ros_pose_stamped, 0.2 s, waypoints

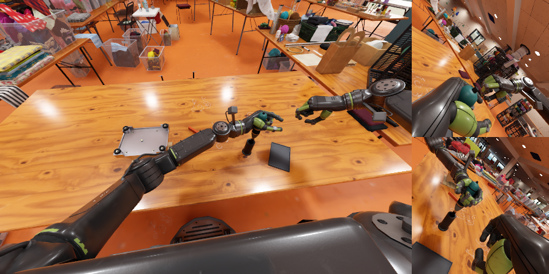R 443 -460 202, 12 23 -96, 48 84 26, 5, tips 17 33 106, 18 62 108, 6 44 74, -10 40 66, -21 39 60. L 415 -335 233, -50 -87 1, -87 50 -2, 20, tips 15 -22 125, 15 -71 125, 7 -44 74, -9 -37 71, -22 -33 68. Base. Head -8 52. Camera 97 -15 610, 61 -8 -79, -14 -99 0
right_pose: {position: {x: 0.4433, y: -0.4600, z: 0.2022}, orientation: {x: 0.256, y: 0.958, z: 0.129, w: 0.030}}
right_gripper: {position: 0.0050}
right_thumb: {thumb_x: 0.0174, thumb_y: 0.0327, thumb_z: 0.1061}
right_index: {index_x: 0.0180, index_y: 0.0617, index_z: 0.1078}
right_middle: {middle_x: 0.0061, middle_y: 0.0436, middle_z: 0.0742}
right_ring: {ring_x: -0.0100, ring_y: 0.0401, ring_z: 0.0659}
right_little: {little_x: -0.0212, little_y: 0.0391, little_z: 0.0596}
left_pose: {position: {x: 0.4146, y: -0.3351, z: 0.2326}, orientation: {x: 0.345, y: -0.614, z: 0.362, w: 0.610}}
left_gripper: {position: 0.0202}
left_thumb: {thumb_x: 0.0147, thumb_y: -0.0224, thumb_z: 0.1246}
left_index: {index_x: 0.0148, index_y: -0.0714, index_z: 0.1252}
left_middle: {middle_x: 0.0067, middle_y: -0.0437, middle_z: 0.0743}
left_ring: {ring_x: -0.0094, ring_y: -0.0368, ring_z: 0.0711}
left_little: {little_x: -0.0215, little_y: -0.0333, little_z: 0.0681}
base: {forward: 0.0000, left: 0.0000, turn_left: 0.000}
head: {pan: -0.136, tilt: 0.904}

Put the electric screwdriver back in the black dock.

right_pose: {position: {x: 0.4433, y: -0.4600, z: 0.2025}, orientation: {x: 0.256, y: 0.958, z: 0.129, w: 0.030}}
right_gripper: {position: 0.0051}
right_index: {index_x: 0.0182, index_y: 0.0618, index_z: 0.1078}
right_middle: {middle_x: 0.0060, middle_y: 0.0438, middle_z: 0.0745}
right_ring: {ring_x: -0.0101, ring_y: 0.0400, ring_z: 0.0659}
right_little: {little_x: -0.0212, little_y: 0.0393, little_z: 0.0595}
left_pose: {position: {x: 0.4150, y: -0.3342, z: 0.2270}, orientation: {x: 0.347, y: -0.616, z: 0.360, w: 0.609}}
left_gripper: {position: 0.0197}
left_thumb: {thumb_x: 0.0145, thumb_y: -0.0229, thumb_z: 0.1246}
left_index: {index_x: 0.0147, index_y: -0.0714, index_z: 0.1252}
left_middle: {middle_x: 0.0069, middle_y: -0.0437, middle_z: 0.0723}
left_ring: {ring_x: -0.0100, ring_y: -0.0422, ring_z: 0.0601}
left_little: {little_x: -0.0225, little_y: -0.0414, little_z: 0.0521}
base: {forward: 0.0000, left: 0.0001, turn_left: 0.000}
